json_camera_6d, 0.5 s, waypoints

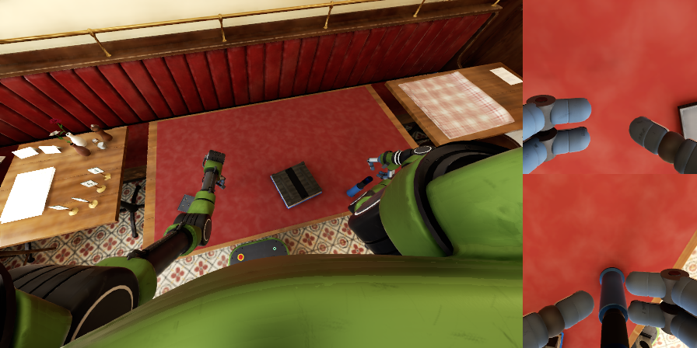R 587 -10 900, 1 44 90, 68 65 -33, 22, tips 0 -20 129, 12 19 131, -12 19 131. L -251 80 980, 1 44 90, -60 72 -35, 26, tips 0 22 130, 12 -21 130, -12 -21 130. Base. Camera 1737, 0 -45 -90
{"right": {"position": [0.587, -0.010, 0.900], "rotation": [0.729, -0.616, 0.298, 0.685, 0.650, -0.329], "gripper": 0.022, "thumb": [0.000, -0.020, 0.129], "index": [0.012, 0.019, 0.131], "middle": [-0.012, 0.019, 0.131]}, "left": {"position": [-0.251, 0.080, 0.980], "rotation": [0.801, 0.535, -0.269, -0.599, 0.722, -0.346], "gripper": 0.026, "thumb": [0.000, 0.022, 0.130], "index": [0.012, -0.021, 0.130], "middle": [-0.012, -0.021, 0.130]}, "base": [0.000, 0.000, 0.000]}

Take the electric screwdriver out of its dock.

{"right": {"position": [0.592, -0.009, 0.904], "rotation": [0.729, -0.615, 0.302, 0.685, 0.653, -0.324], "gripper": 0.021, "thumb": [0.000, -0.019, 0.129], "index": [0.012, 0.018, 0.131], "middle": [-0.012, 0.018, 0.131]}, "left": {"position": [-0.247, 0.079, 0.979], "rotation": [0.801, 0.536, -0.267, -0.599, 0.721, -0.349], "gripper": 0.026, "thumb": [0.000, 0.022, 0.129], "index": [0.012, -0.020, 0.130], "middle": [-0.012, -0.020, 0.130]}, "base": [0.000, 0.008, 0.000]}
